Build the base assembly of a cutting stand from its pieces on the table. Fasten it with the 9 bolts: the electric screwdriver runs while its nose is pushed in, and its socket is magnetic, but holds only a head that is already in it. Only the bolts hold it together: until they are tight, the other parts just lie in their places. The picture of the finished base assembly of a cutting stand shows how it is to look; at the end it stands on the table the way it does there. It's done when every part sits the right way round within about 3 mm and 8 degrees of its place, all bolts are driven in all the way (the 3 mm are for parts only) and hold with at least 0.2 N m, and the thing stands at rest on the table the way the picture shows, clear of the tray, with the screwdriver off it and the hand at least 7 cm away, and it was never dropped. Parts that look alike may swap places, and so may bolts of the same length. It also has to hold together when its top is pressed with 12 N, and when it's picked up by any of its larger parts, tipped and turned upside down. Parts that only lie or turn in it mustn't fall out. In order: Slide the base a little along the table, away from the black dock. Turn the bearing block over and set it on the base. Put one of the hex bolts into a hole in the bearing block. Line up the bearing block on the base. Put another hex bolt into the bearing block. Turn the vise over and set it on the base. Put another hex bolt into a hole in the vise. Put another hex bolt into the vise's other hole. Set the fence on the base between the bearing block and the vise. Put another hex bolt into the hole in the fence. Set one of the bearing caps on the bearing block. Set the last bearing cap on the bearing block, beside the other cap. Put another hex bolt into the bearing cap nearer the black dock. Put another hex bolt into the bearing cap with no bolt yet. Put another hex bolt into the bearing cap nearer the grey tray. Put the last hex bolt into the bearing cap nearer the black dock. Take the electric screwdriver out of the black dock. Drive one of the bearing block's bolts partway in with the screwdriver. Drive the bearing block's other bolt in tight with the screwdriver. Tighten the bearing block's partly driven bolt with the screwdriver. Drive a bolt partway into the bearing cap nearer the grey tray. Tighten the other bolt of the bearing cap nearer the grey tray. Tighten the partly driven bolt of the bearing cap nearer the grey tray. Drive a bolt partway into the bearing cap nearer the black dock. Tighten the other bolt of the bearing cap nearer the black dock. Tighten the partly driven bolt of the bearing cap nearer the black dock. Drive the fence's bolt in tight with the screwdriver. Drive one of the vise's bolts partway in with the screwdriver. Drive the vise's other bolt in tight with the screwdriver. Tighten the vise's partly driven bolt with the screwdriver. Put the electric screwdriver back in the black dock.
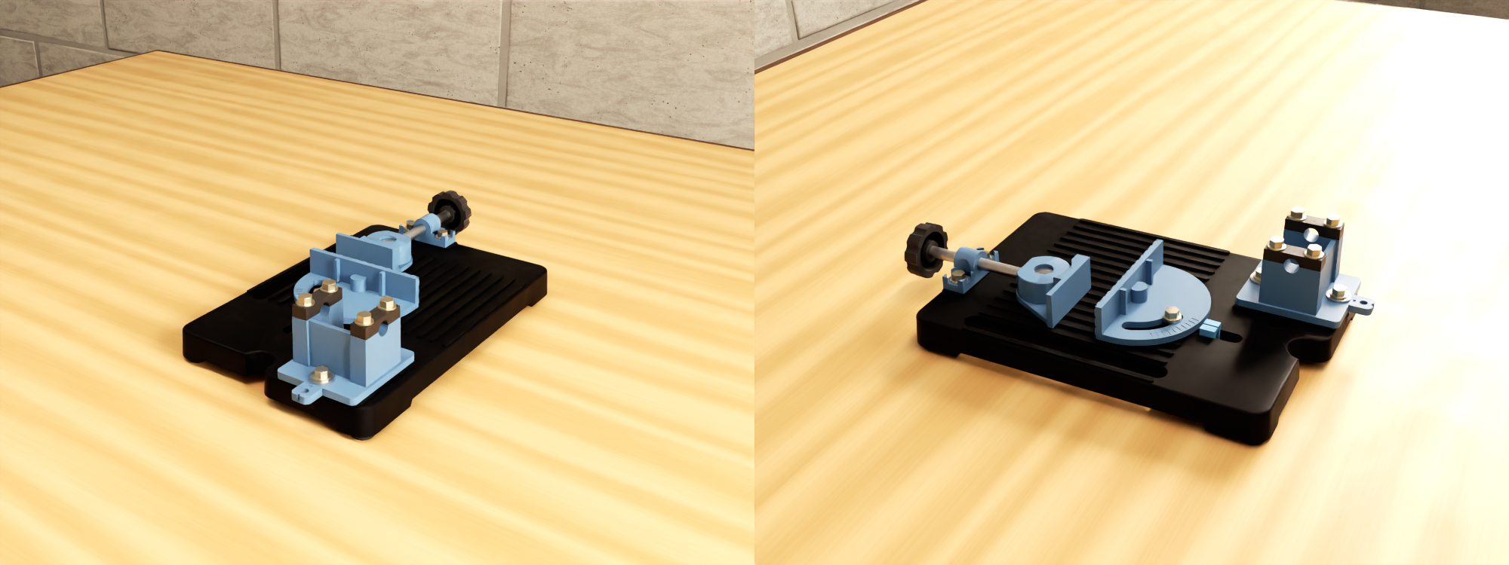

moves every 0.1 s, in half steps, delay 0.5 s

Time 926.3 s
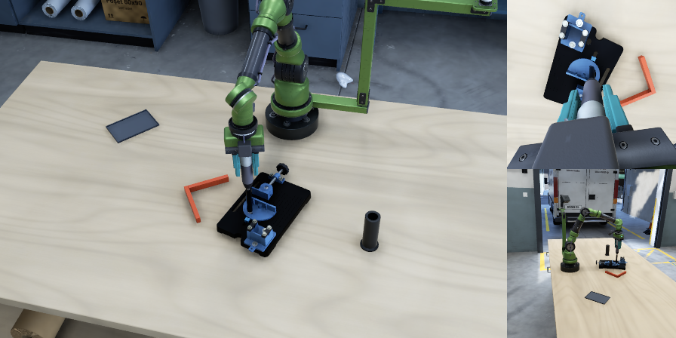C544 R482775532500600495400500497034e506695605

hold
hold
hold
hold
hold
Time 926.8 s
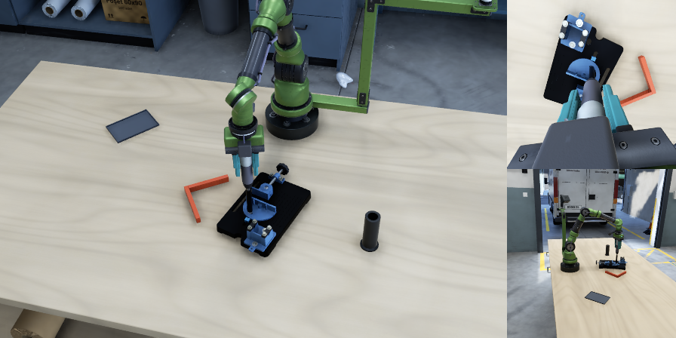C544 R482775532500600495400500497034e506695605

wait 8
R501508502
hold
R501508502
R500510500
hold
hold
R501508502
R501510502
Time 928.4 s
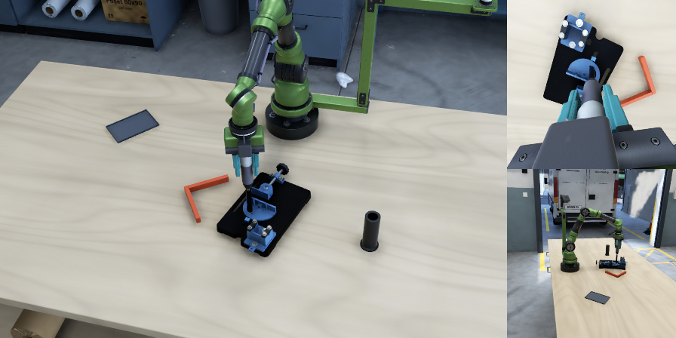C544 R482775532500600495400500497034e506695605

hold
hold
R500510500
hold
hold
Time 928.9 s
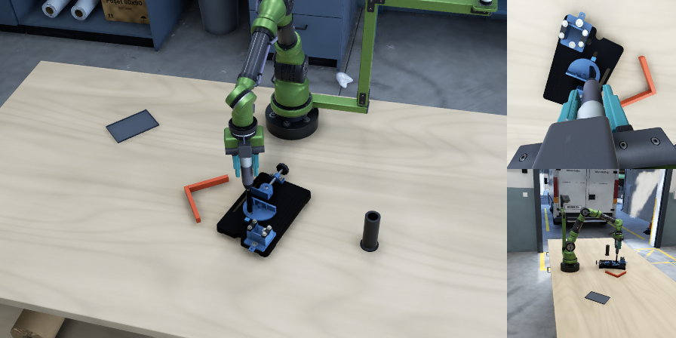C544 R482776532500600495400500497034e506695605

R501510502
hold
R501510502
hold
hold
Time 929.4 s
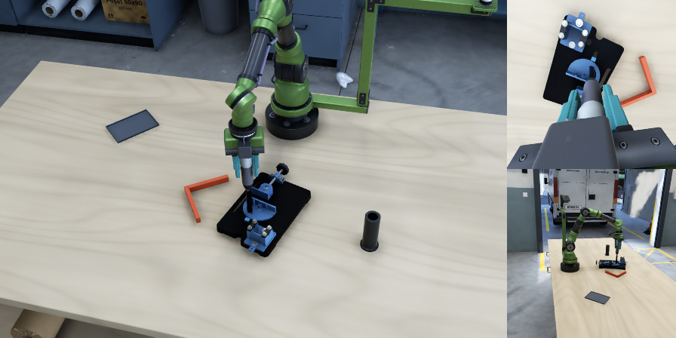C544 R482776531500600495400500497034e506695604

R500510500
hold
R501510502
R501510502
hold
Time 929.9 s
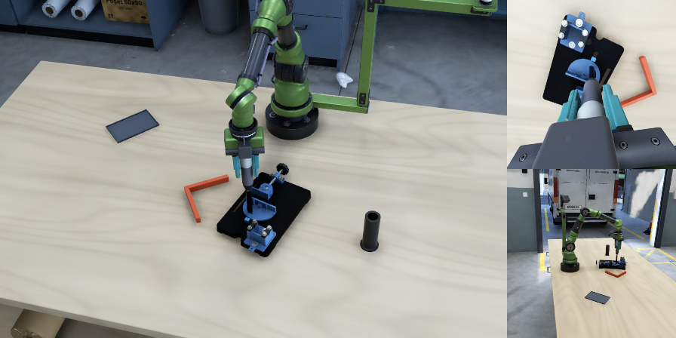C544 R482776532500600495400500497034e506695604

hold
R501510502
R501512502
hold
hold
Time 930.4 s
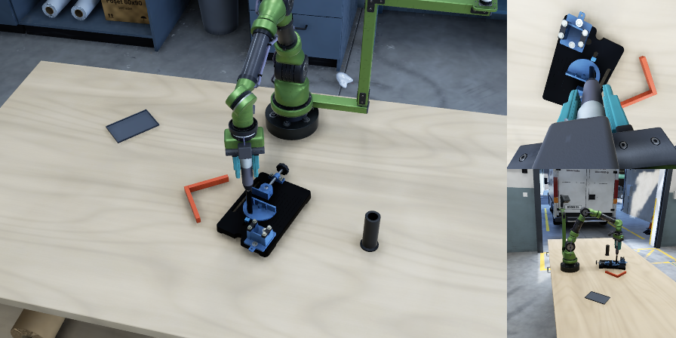C544 R482776532500600495400500497034e506695604

R501510502
hold
hold
hold
hold
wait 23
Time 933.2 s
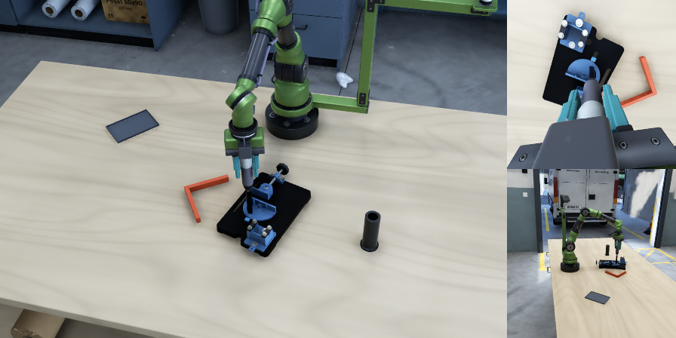C544 R482776532500600495400500497034e506695604

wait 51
R501498502
R501484502
R501474502
R501462502
R506460509
R516464519500496500500
R529476534500492500500
R537488543500492500500
R540496546500492500500
R541498548500492500500
